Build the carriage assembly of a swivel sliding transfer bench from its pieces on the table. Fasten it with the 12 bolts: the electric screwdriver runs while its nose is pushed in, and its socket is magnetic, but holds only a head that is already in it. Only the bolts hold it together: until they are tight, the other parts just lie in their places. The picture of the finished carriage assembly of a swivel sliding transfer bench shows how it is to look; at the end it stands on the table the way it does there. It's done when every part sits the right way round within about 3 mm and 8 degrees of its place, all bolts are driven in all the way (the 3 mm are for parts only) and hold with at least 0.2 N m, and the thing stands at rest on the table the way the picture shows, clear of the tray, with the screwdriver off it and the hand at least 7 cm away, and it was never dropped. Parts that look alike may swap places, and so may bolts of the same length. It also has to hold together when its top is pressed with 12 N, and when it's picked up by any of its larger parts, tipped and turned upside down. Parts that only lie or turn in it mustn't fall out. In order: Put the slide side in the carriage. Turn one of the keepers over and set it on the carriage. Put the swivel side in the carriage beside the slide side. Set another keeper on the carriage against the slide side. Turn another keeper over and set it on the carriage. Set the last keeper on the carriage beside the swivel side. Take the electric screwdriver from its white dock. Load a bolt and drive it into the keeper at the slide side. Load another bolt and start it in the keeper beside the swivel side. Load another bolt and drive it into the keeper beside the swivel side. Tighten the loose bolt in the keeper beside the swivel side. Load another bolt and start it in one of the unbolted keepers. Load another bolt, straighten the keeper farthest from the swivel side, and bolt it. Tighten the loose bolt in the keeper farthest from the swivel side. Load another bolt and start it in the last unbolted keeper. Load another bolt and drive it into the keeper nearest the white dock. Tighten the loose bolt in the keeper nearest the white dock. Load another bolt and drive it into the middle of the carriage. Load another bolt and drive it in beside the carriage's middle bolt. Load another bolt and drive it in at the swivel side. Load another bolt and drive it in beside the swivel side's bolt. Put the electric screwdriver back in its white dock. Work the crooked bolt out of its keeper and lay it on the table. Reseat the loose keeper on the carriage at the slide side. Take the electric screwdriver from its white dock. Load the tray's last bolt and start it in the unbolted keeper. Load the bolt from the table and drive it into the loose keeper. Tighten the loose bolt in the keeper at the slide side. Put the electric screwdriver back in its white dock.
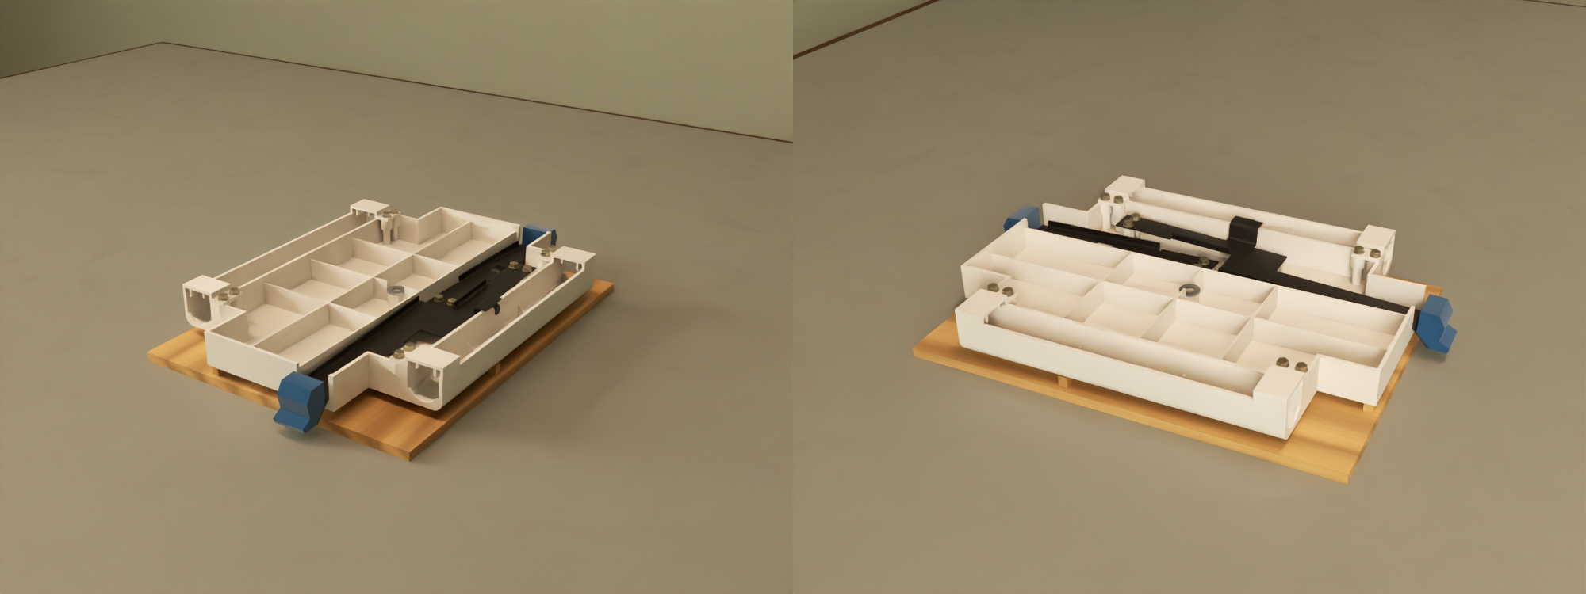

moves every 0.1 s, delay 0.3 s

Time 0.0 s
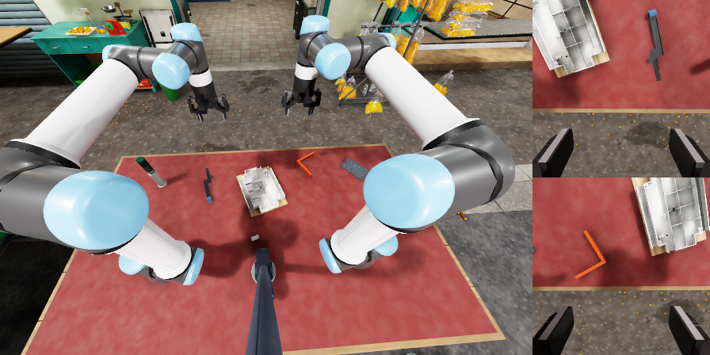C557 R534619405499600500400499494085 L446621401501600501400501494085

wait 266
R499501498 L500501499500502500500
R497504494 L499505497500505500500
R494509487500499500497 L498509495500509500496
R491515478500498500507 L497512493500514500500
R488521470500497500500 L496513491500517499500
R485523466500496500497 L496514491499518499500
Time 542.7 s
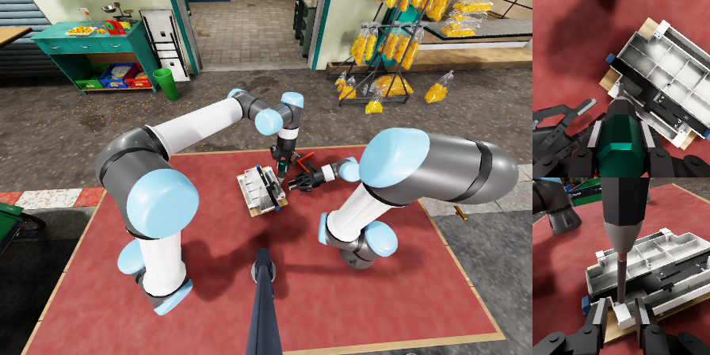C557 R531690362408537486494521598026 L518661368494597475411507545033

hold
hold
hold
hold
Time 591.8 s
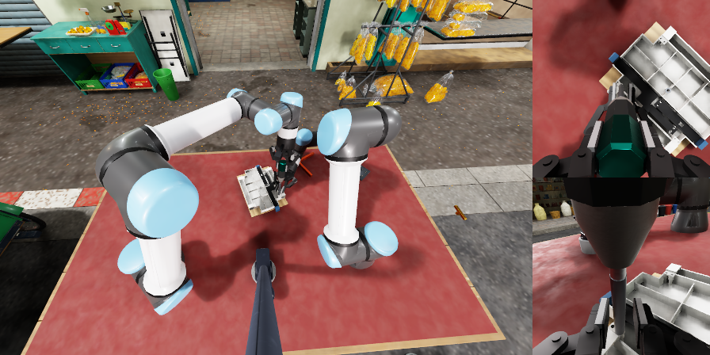C557 R516697360449522417417510554023 L518661368495596474409506541033

R501498500500517496500
R501499500499517496500
R501499500500517496500
R500499499500517496500
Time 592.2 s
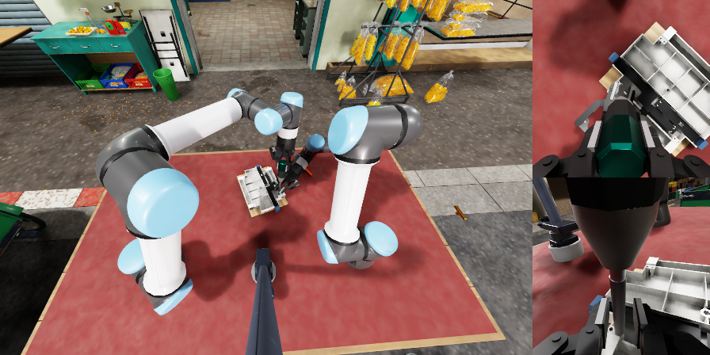C557 R516696360433525430431514571023 L518661368495596474409506541033

R500499499500517496500
R500500500500517496500
R500500500500517495500
R500499500500517495500
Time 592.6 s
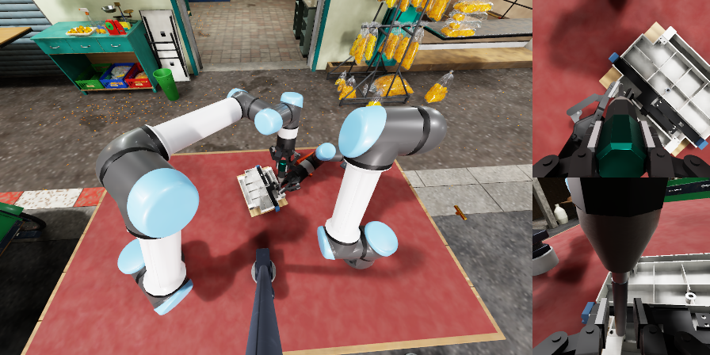C557 R517696360419528449452519586023 L518661368495596474409506541033

R500499500500517496500
R500499499500516496500
R500499499500511497500
hold
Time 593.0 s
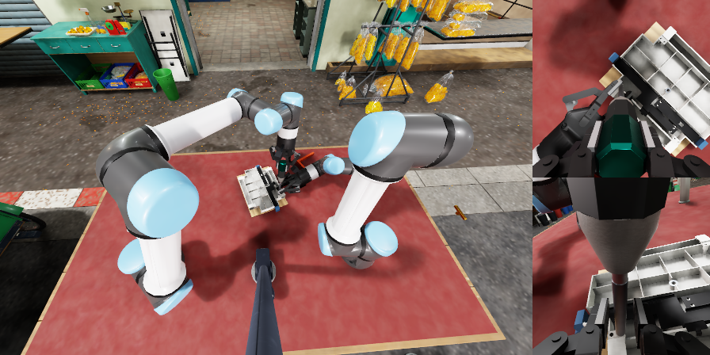C557 R517696360411533470476522595023 L518661368495596474409506541033

hold
hold
hold
hold
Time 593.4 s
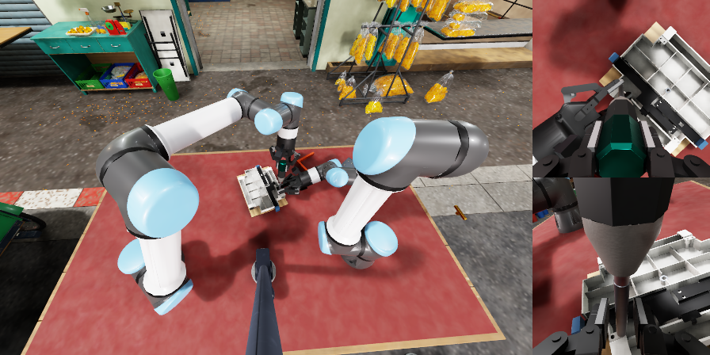C557 R517695360409535478486522596023 L518661368495596474409506541033

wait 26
R500500500500500500492
hold
R500500500500500500486
R500500501
hold
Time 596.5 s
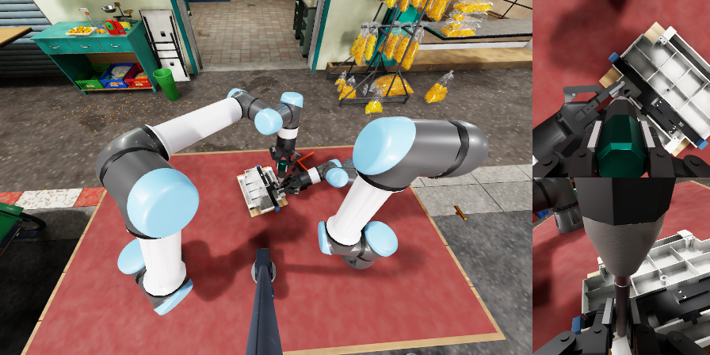C557 R517695360409535478486522596015 L518661368495596474409506541033

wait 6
R500501500
R500502500500499501500
R500503500500492502500
R500503500501485504500
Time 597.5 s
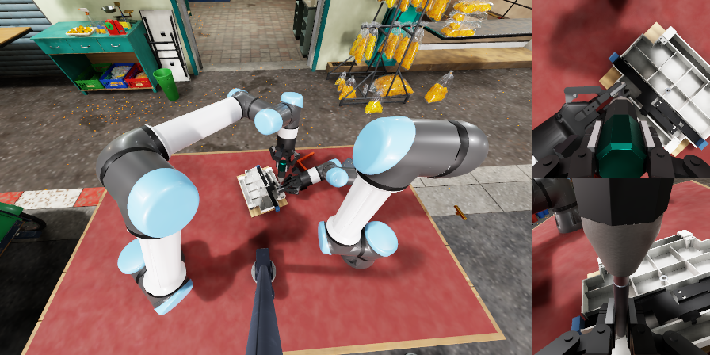C557 R517695360409535478486523596009 L518661368495596474409506541033

R500502500501483504500
R500502500501483504500
R499502500501482504500
R499502501501482504500
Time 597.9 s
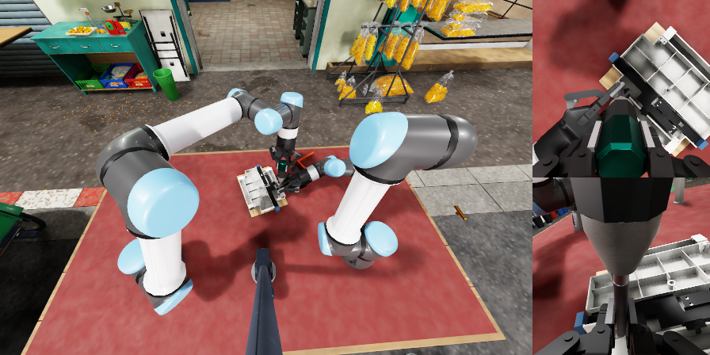C557 R517696360413531462467521592009 L518661368494596474409506541033

R500503500501483504500
R500503501501483505500
R500502501501482505500
R499502501501482504500
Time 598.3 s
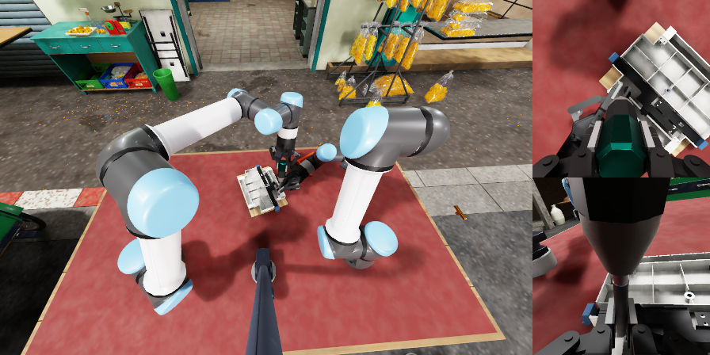C557 R517696360424527440443517580009 L518661368495596474409506541033

R499502500501483504500
R499502500501482504500
R499502500501483505500
R499503500501483505500
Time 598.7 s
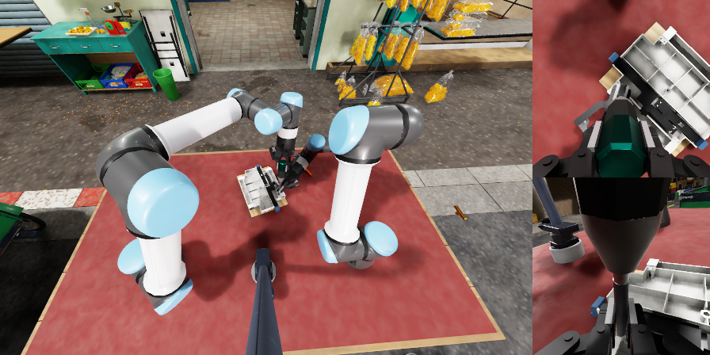C557 R517696360444522420420511559009 L518661368495596474409506541033

R499503500501483505500
R499502500501482504500
R499502500501482504500
R499502500501483504500
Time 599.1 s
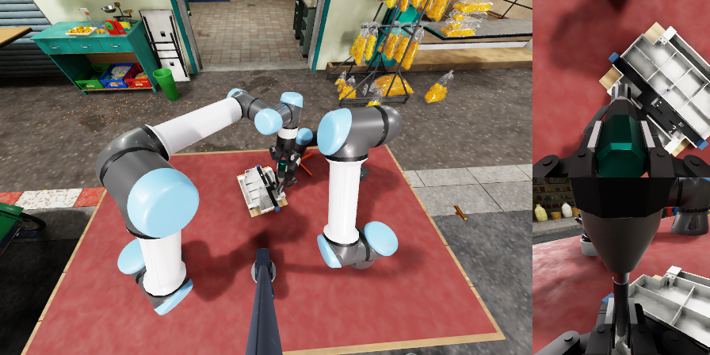C557 R517696360463520409408506539009 L518661368495596474409506541033

R499502500501490503500
hold
hold
hold
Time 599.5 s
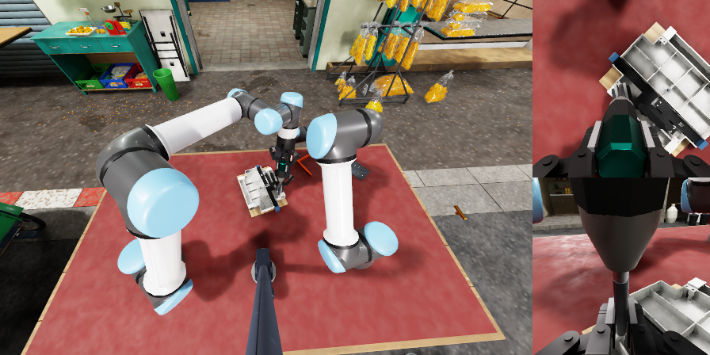C557 R517696360483519403402500517009 L518661368495596474409506541033

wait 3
R499502500501500500514
R499502500501500500506
hold
hold
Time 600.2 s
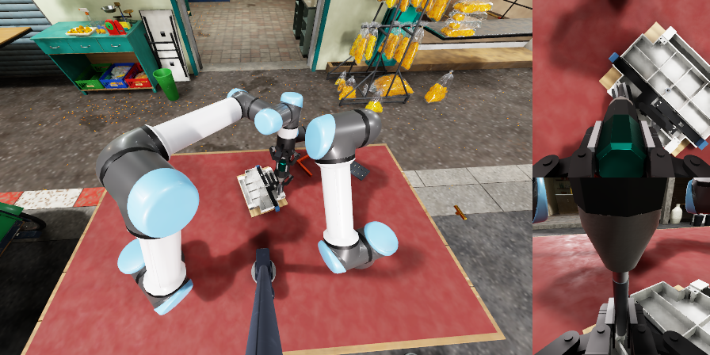C557 R517696360483520403401501517025 L518661368495596474409506541033

hold
hold
hold
hold
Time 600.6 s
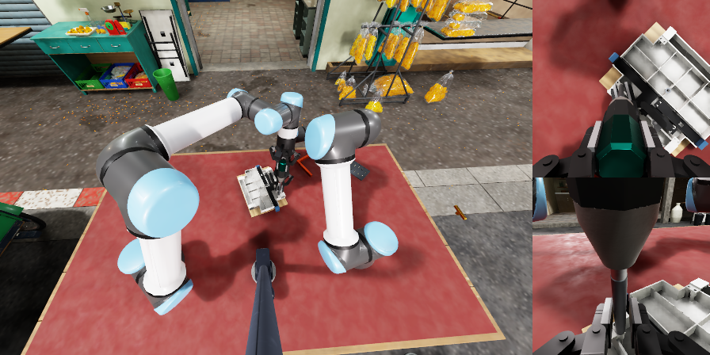C557 R517697360483520404402500517015 L518661368495596474409506541033

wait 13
R500500500500500500508
hold
hold
R500499500499506499500
R500499500499514497500
R501500500500517496500
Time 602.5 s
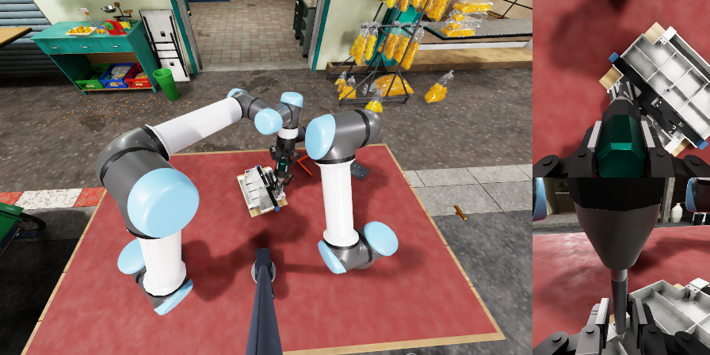C557 R517697360483520404402500517023 L518661368495596474409506541033

R501500500500518496500
R500499500500518496500
R500499500500518496500
R500499500499518495500
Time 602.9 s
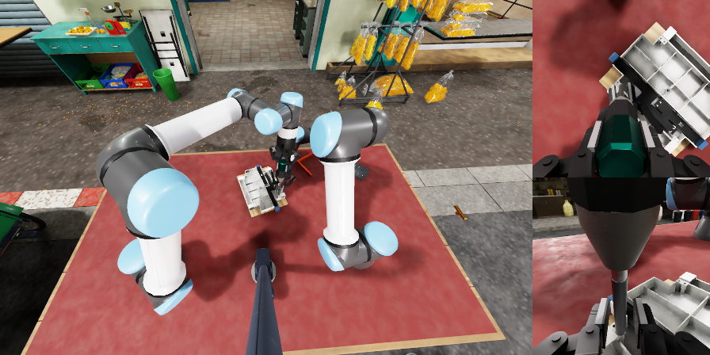C557 R517696360466520408407505536023 L518661368495596474409506541033

R500500500499518495500
R500500500500518496500
R500500500500518496500
R500499500500518495500
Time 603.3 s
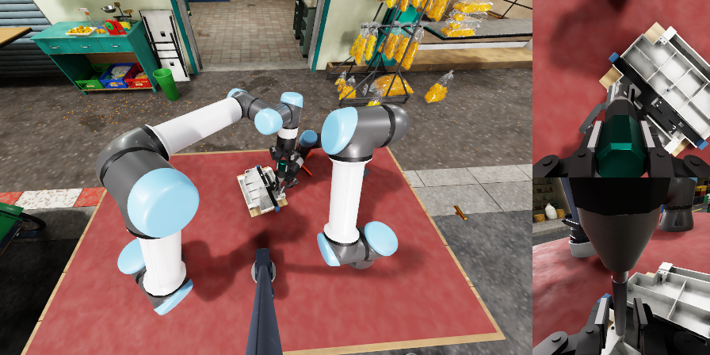C557 R517696360444522420420512559023 L518661368495596474409506541033

R500499499500518495500
R500499499500518496500
R501499500500518496500
R500499500500518495500
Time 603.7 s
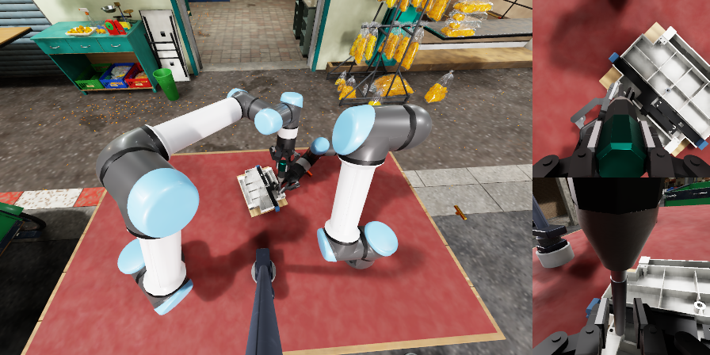C557 R517696360426526438440517578023 L518661368495596474409506541033

R500500500500518495500
R500500500500518495500
R500499500500517495500
R500499499500512497500
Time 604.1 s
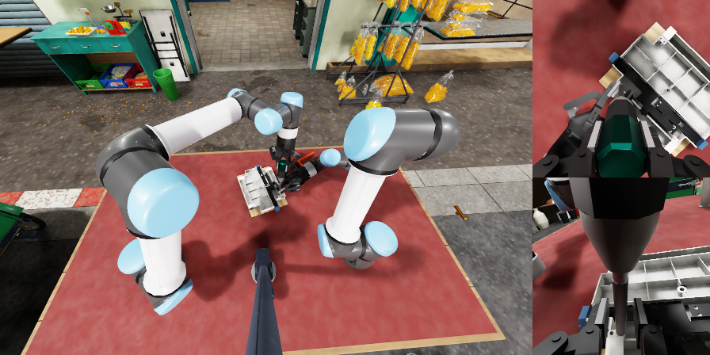C557 R517696360413531462467521592023 L518661368495596474409506541033

hold
hold
R499500501
hold
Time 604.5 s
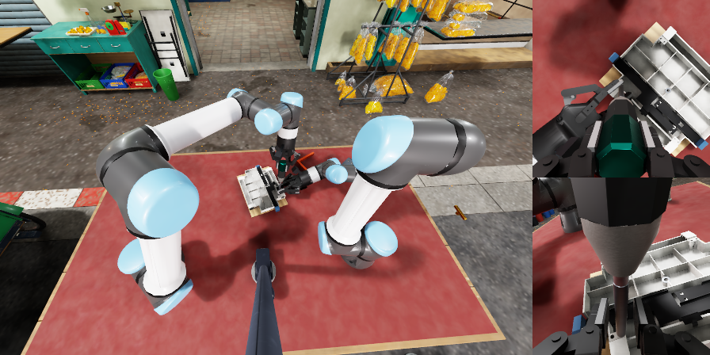C557 R517695360409535477484523596023 L518661368495596474409506541033

R500500500
hold
hold
hold
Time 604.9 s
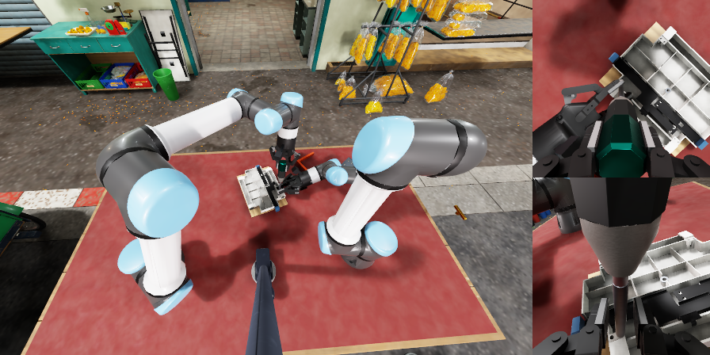C557 R517695360409535477484522596023 L518661368495596474409506541033

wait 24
R500500500500500500491
hold
hold
hold
R500500500500500500485
hold
